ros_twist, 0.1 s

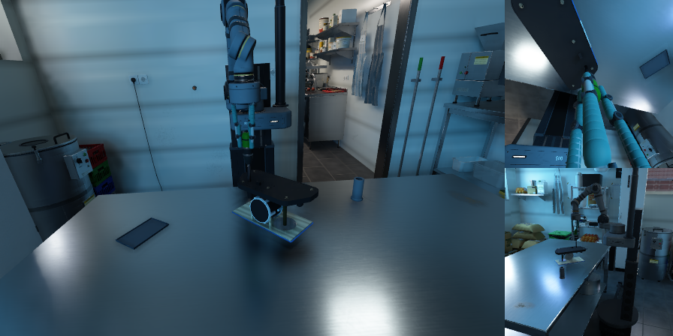R 479 -28 281, -1 -1 -100, 89 -46 0, 35. Base. Camera 1292 -33 512, -93 2 -37, 4 100 -5

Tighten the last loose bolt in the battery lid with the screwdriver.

twist: {linear: {x: -0.001, y: -0.004, z: -0.005}, angular: {x: 0.00, y: 0.00, z: 0.00}}
gripper: {position: 0.000}
cmd_vel: {linear: {x: 0.000, y: 0.000}, angular: {z: 0.00}}
